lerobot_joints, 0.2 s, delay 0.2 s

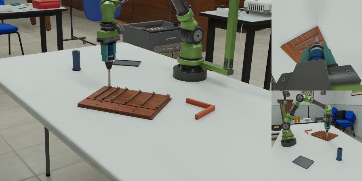R joints 3 27 -1 88 -21 77 48, 456 -31 155, -1 1 -100, -96 -27 0, 38. Camera 1341 1396 598, -55 -76 -33, -81 58 2
{"j1.pos": 3.4, "j2.pos": 27.1, "j3.pos": -1.0, "j4.pos": 87.9, "j5.pos": -20.9, "j6.pos": 77.1, "j7.pos": 48.2, "grip.pos": 40}

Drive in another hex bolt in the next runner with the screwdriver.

{"j1.pos": 3.7, "j2.pos": 27.0, "j3.pos": -0.6, "j4.pos": 87.8, "j5.pos": -21.3, "j6.pos": 77.2, "j7.pos": 46.0, "grip.pos": 0}
